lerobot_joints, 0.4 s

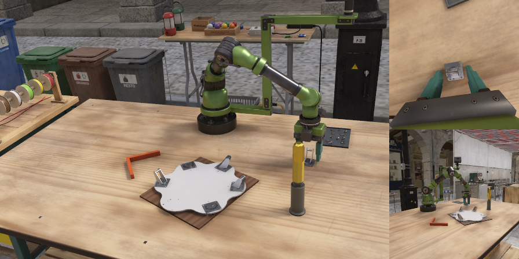R joints -31 50 50 95 -63 66 85, 197 417 27, 0 1 -100, 12 99 1, 56. Camera 1437 589 783, -80 -39 -45, -39 92 -10
{"j1.pos": -30.6, "j2.pos": 50.4, "j3.pos": 49.8, "j4.pos": 94.8, "j5.pos": -63.1, "j6.pos": 65.7, "j7.pos": 85.1, "grip.pos": 60}

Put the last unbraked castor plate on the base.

{"j1.pos": -30.6, "j2.pos": 50.3, "j3.pos": 49.8, "j4.pos": 95.0, "j5.pos": -63.1, "j6.pos": 65.6, "j7.pos": 85.2, "grip.pos": 19}
